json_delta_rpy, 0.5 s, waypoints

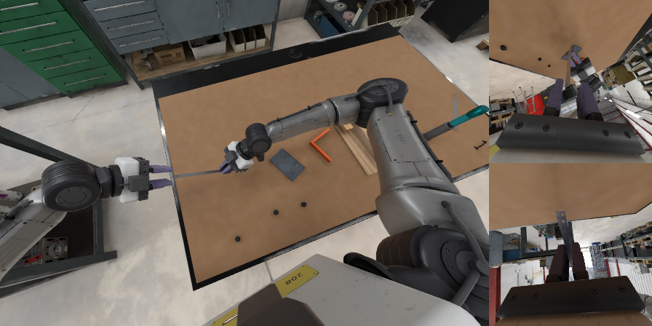R 418 -56 173, 0 71 -71, -100 -1 -1, 10. L 421 107 319, 0 -70 -71, 71 -50 50, 26. Base. Head -27 69. Camera 210 -25 742, 32 -16 -93, -45 -89 0

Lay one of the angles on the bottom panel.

{"right": {"position": {"x": 0.1, "y": -0.2, "z": 0.2}, "grip": 0.08}, "left": {"position": {"x": -2.7, "y": -41.3, "z": -46.0}, "rotation": {"roll": -0.9, "pitch": -0.7, "yaw": 0.0}}, "base": {"forward": 0.0, "left": 0.1, "turn_left": 0.0}}
